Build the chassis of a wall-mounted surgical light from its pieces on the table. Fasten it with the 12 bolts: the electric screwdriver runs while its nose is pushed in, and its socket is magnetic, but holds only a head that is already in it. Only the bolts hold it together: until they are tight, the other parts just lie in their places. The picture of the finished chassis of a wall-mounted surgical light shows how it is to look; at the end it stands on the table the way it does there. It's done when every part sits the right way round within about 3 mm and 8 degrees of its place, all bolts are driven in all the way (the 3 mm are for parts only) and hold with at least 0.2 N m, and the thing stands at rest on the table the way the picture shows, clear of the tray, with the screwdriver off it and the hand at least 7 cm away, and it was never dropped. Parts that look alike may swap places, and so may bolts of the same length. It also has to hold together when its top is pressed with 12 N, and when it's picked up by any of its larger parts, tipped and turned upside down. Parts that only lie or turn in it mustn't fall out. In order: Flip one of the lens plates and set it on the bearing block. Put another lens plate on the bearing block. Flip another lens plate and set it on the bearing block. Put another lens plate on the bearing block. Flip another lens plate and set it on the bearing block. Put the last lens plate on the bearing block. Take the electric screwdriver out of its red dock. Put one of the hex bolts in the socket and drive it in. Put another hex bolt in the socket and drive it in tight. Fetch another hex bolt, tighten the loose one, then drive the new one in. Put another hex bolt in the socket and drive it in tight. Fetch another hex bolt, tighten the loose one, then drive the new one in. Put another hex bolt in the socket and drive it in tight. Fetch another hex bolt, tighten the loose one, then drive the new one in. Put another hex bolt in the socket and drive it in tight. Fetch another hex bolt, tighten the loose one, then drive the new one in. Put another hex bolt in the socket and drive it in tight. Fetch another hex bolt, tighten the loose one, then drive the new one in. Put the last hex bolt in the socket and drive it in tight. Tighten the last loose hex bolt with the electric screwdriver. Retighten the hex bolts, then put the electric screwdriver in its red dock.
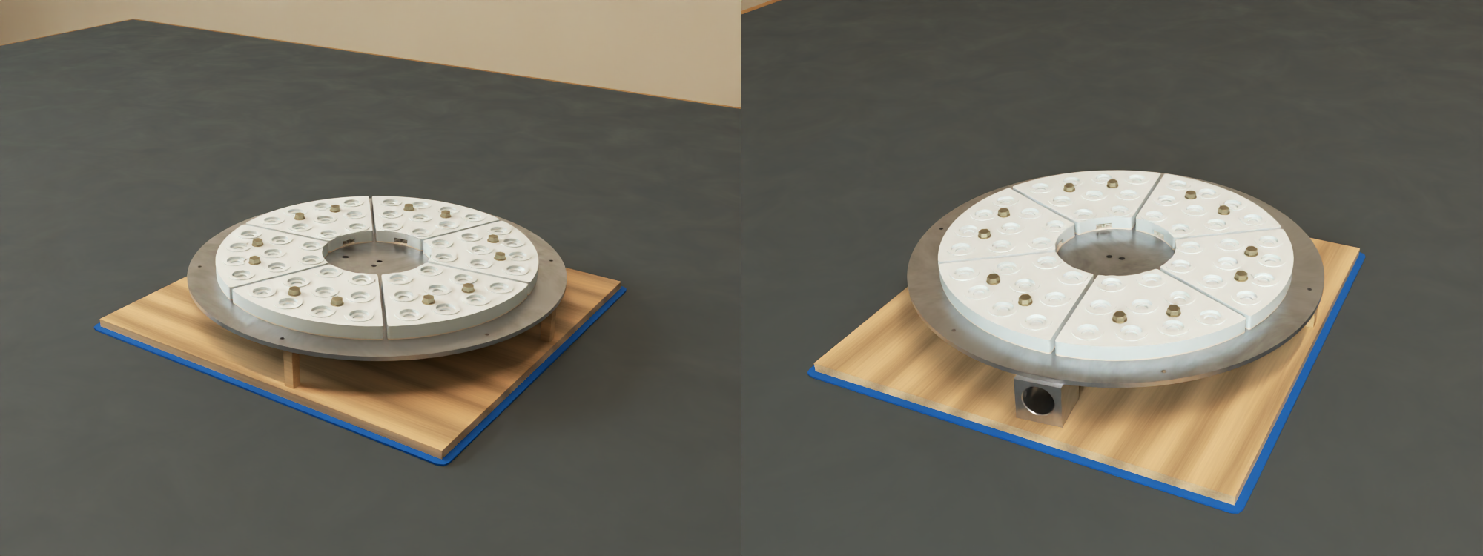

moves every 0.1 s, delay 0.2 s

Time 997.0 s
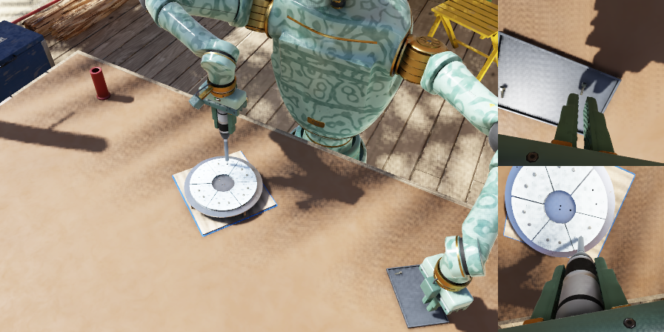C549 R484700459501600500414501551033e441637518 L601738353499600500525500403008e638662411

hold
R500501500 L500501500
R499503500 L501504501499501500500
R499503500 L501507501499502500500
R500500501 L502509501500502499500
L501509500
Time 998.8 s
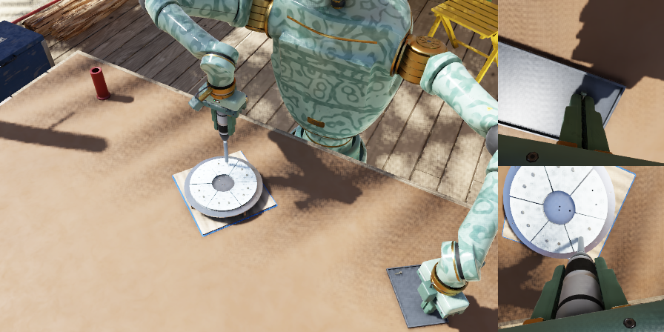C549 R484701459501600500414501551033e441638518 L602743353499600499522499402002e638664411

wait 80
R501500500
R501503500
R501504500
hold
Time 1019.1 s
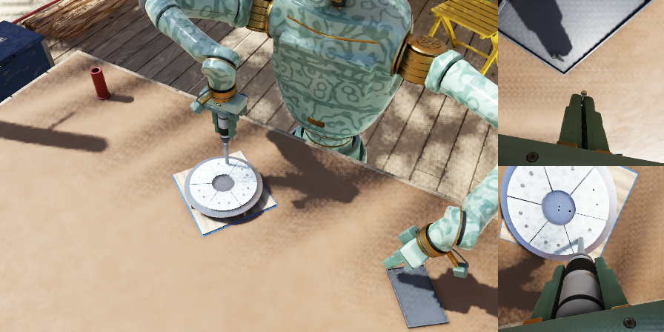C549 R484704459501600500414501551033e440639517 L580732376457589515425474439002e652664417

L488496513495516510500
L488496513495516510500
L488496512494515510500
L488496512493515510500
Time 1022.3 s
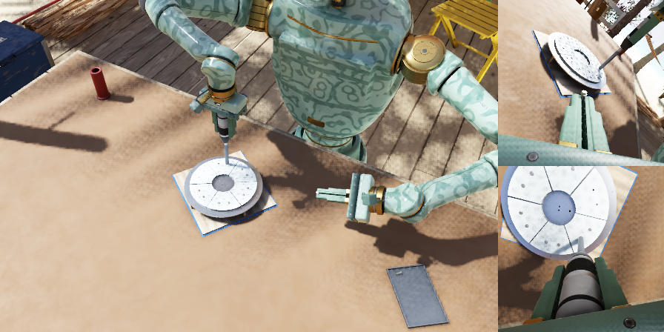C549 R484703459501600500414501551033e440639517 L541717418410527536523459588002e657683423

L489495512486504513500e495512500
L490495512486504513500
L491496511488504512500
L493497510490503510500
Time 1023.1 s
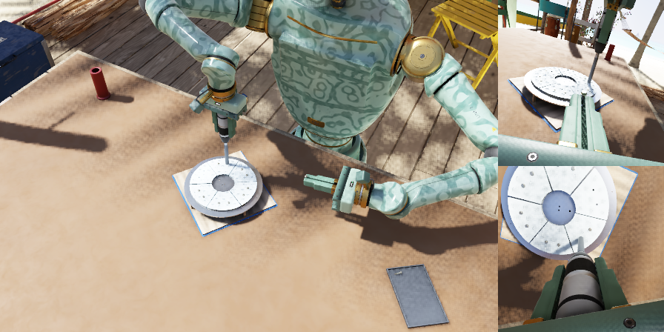C549 R484703459501600500414501551033e440639517 L535714427408509539539500592002e653693424

hold
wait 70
R500502500
R500504501
R500505501
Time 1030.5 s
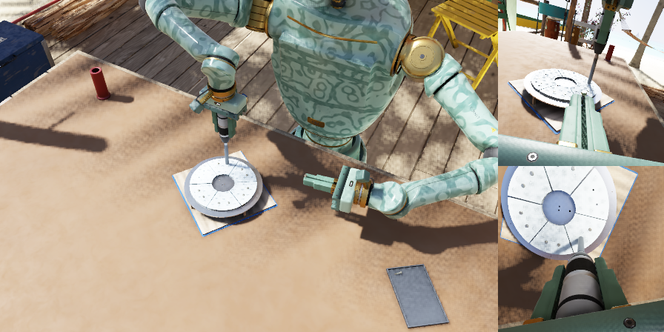C549 R484703459501600500414501551033e440639517 L534714427408508539539501592002e653694425

R500505501
R500505500
hold
hold
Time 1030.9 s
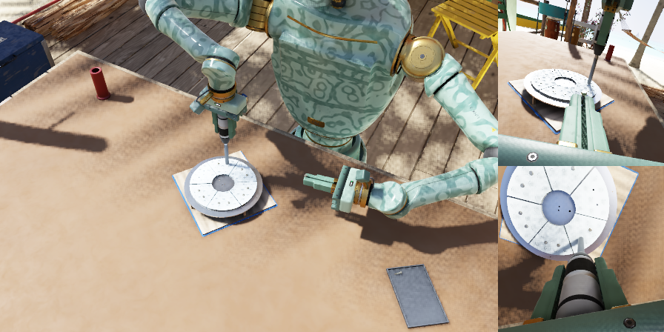C549 R484704459501600500414501551033e440640517 L534714427408508539539501592002e653694425

hold
hold
R500504501
hold
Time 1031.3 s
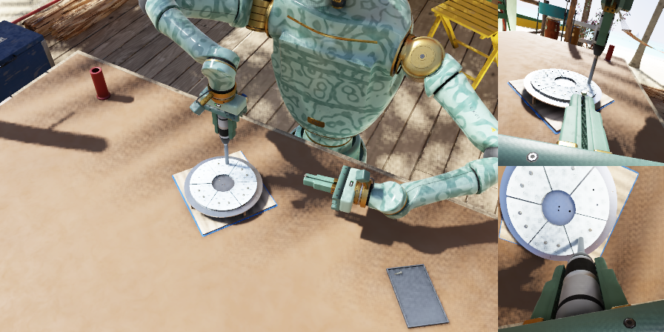C549 R484704459501600500414501551033e440640517 L534714427408508539539501592002e653694425

hold
hold
hold
R500504500
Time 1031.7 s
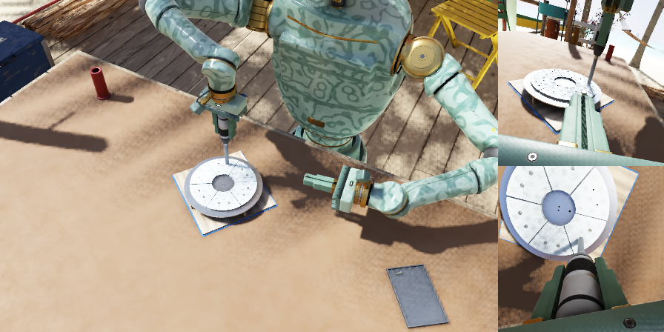C549 R484705459501600500414501551033e440640517 L534714427408508539539501592002e653694425

hold
hold
R499504501
hold
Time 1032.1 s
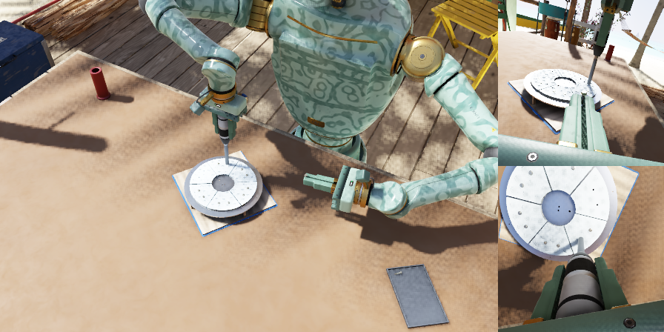C549 R484705459501600500414501551033e440640517 L534714427408508539539501592002e653694425

hold
hold
hold
hold
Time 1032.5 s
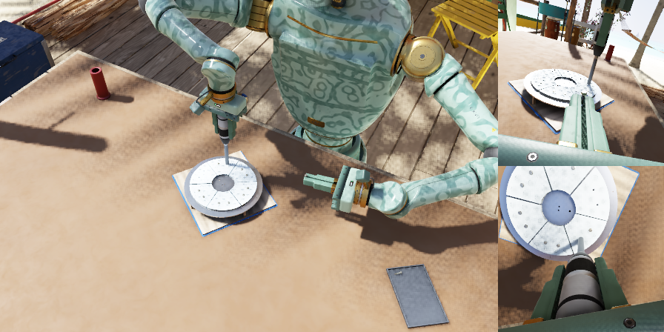C549 R484705459501600500414501551033e440640517 L535714427408508539539501592002e653694425

hold
hold
hold
hold
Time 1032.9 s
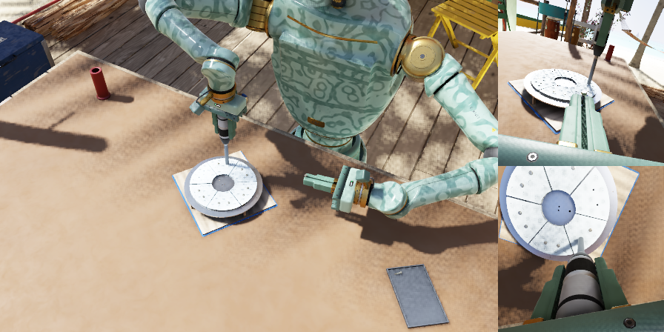C549 R484705459501600500414501551033e440640517 L535714427408508539539501592002e653694425

hold
hold
hold
hold
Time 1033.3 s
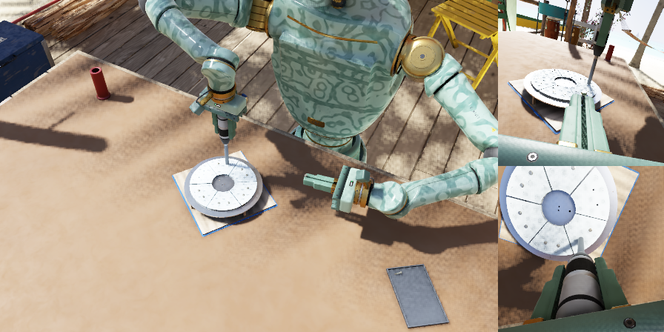C549 R484705459501600500414501551033e440640517 L535714427408508539539501592002e653694425

hold
hold
hold
hold
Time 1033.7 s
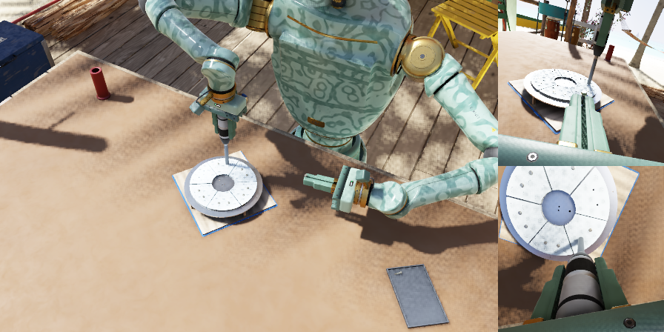C549 R484705459501600500414501551033e440640517 L535714427408508539539501592002e653694425

hold
hold
hold
hold
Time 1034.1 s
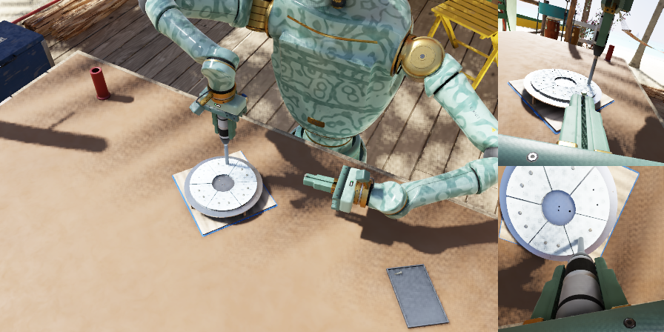C549 R484705459501600500414501551033e440640517 L535714427408508539539501592002e653694425

hold
hold
hold
hold
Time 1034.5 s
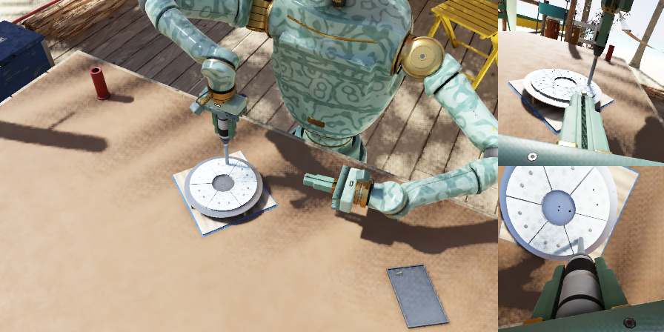C549 R484705459501600500414501551033e440640517 L535714427408508539539501592002e653694425

hold
hold
hold
hold
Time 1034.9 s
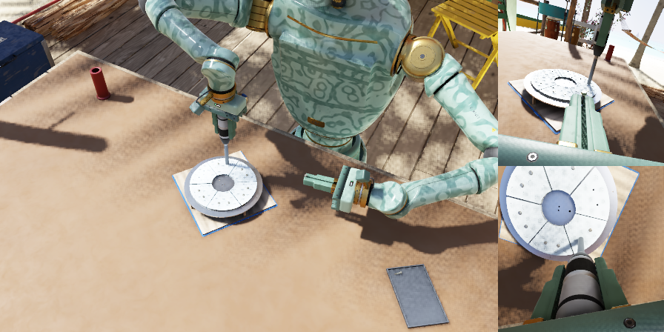C549 R484705459501600500414501551033e440640517 L535714427408508539539501592002e653694425

hold
hold
hold
hold
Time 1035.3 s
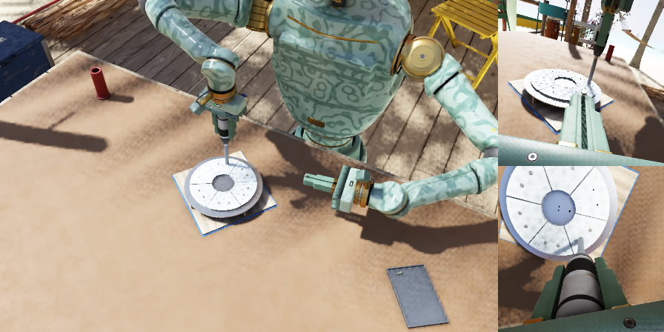C549 R484705459501600500414501551033e440640517 L535714427408508539539501592002e653694425

hold
hold
hold
hold
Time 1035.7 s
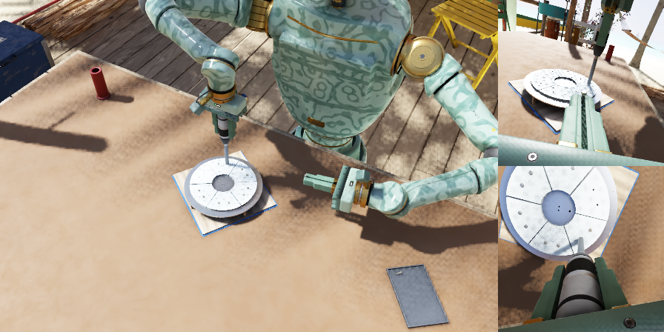C549 R484705459501600500414501551033e440640517 L535714427408508539539501592002e653694425

hold
hold
hold
hold
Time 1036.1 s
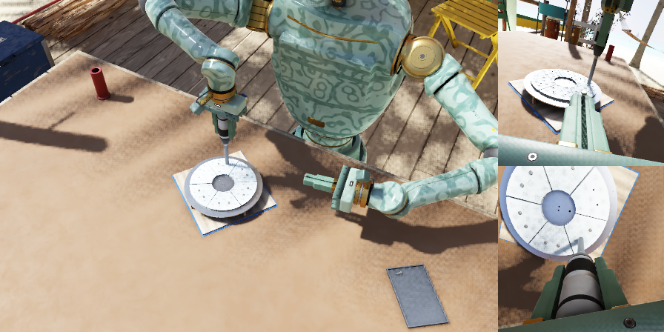C549 R484705459501600500414501551033e440640517 L535714427408508539539501592002e653694425

hold
hold
hold
hold
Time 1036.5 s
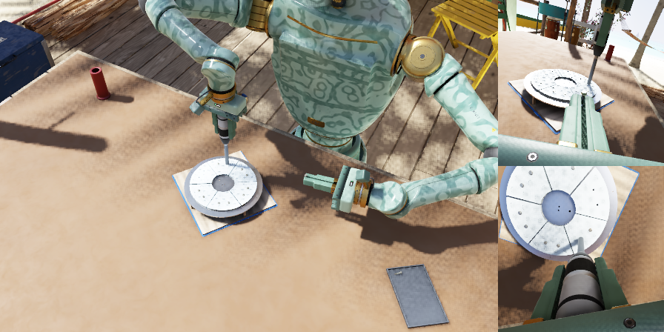C549 R484705459501600500414501551033e440640517 L535714427408508539539501592002e653694425

hold
hold
hold
hold
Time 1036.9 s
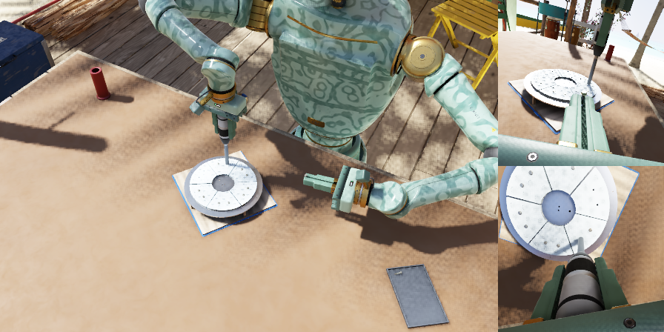C549 R484705459501600500414501551033e440640517 L535714427408508539539501592002e653694425

hold
hold
hold
hold
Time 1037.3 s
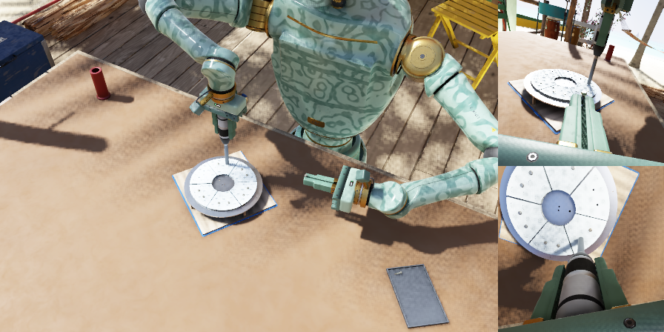C549 R484705459501600500414501551033e440640517 L535714427408508539539501592002e653694425

hold
hold
hold
hold
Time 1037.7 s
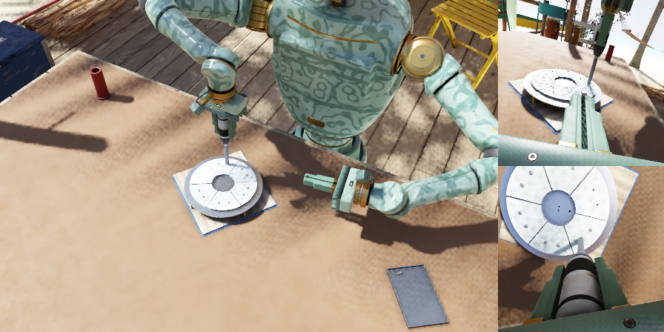C549 R484705459501600500414501551033e440640517 L535714427408508539539501592002e653694425

hold
hold
hold
hold
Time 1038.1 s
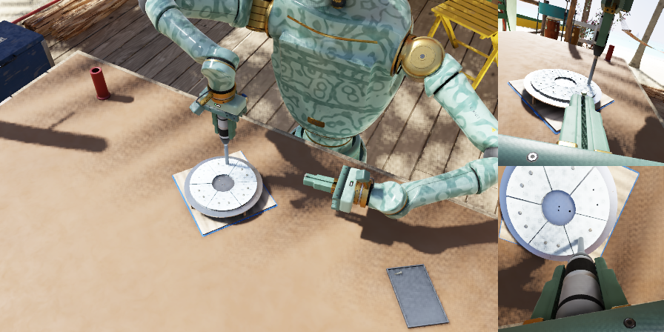C549 R484705459501600500414501551033e440640517 L535714427408508539539501592002e653694425

hold
hold
hold
hold
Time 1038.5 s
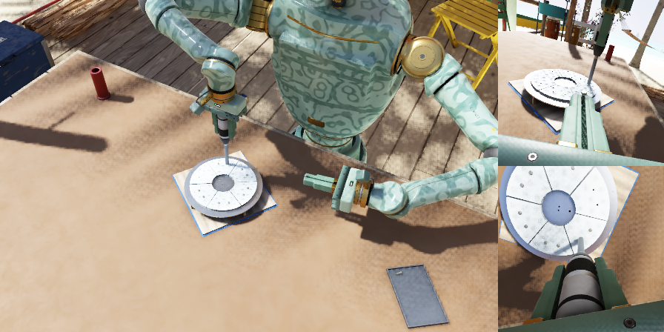C549 R484705459501600500414501551033e440640517 L535714427408508539539501592002e653694425

hold
hold
hold
hold
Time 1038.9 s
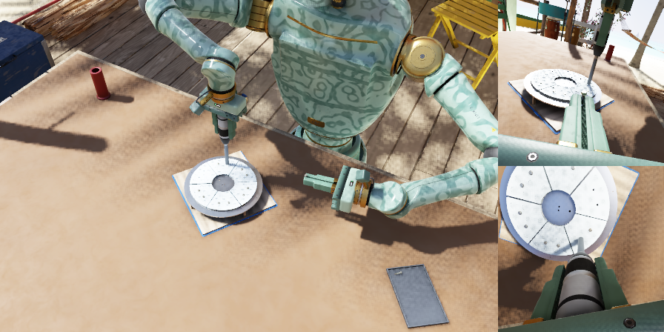C549 R484705459501600500414501551033e440640517 L535714427408508539539501592002e653694425

hold
hold
hold
hold
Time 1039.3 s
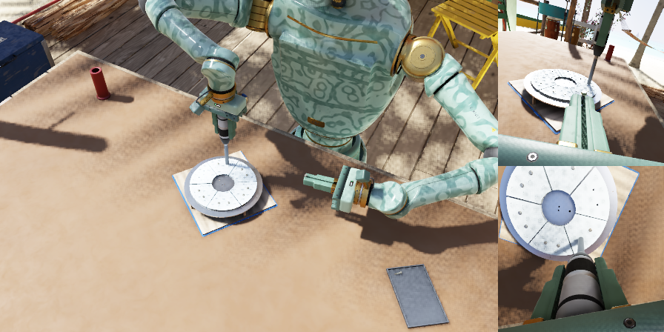C549 R484705459501600500414501551033e440640517 L535714427408508539539501592002e653694425

hold
hold
hold
hold
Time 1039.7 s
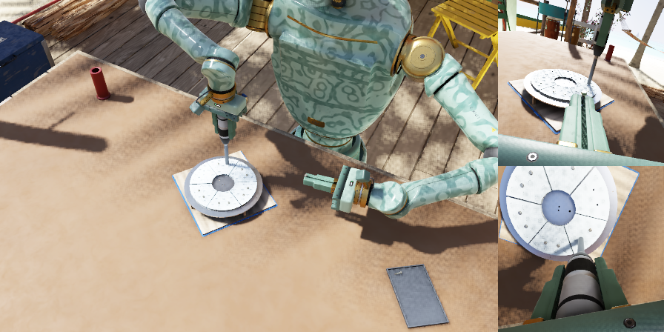C549 R484705459501600500414501551033e440640517 L535714427408508539539501592002e653694425

hold
R500501500
R500498500
R500495500
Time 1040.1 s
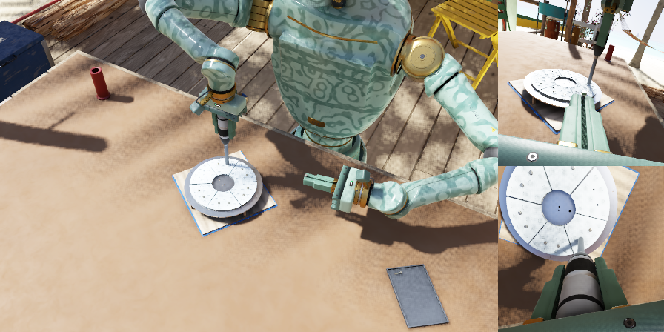C549 R484705459501600500414501551033e440640517 L535714427408508539539501592002e653694425

R500493501
R500491501
R499489501 L500499501
R494492500
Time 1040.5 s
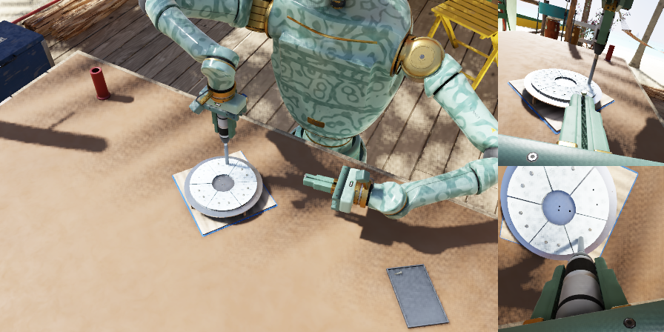C549 R484703458501600500414501551033e440639517 L534714427408508539539501592002e653694425

R489495499
R485498499
R486500500
R491502500
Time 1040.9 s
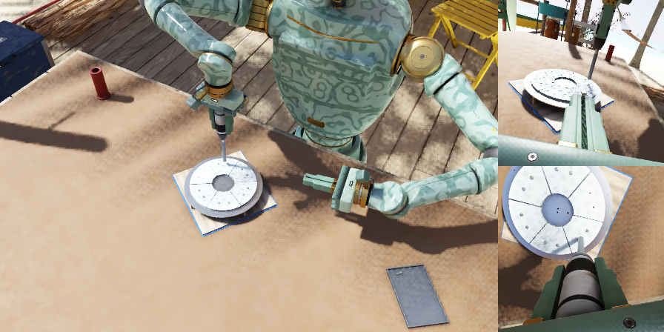C549 R481700458501600500414501551033e440638519 L534713427408508539539501592002e653694425

R497503500
R500503500
R500503501
R500503501
